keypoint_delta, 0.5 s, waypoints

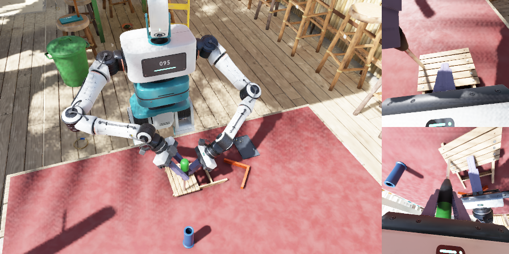R -1 1022 713, 62 77 -18, 28 0 96, 35. L -15 1147 790, -69 69 -23, -31 1 95, 0. Base. Camera 1186, 1 72 69, 100 -1 0

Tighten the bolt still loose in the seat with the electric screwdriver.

R461479551511500533491500466 L500509502502503506505503498 B500500500
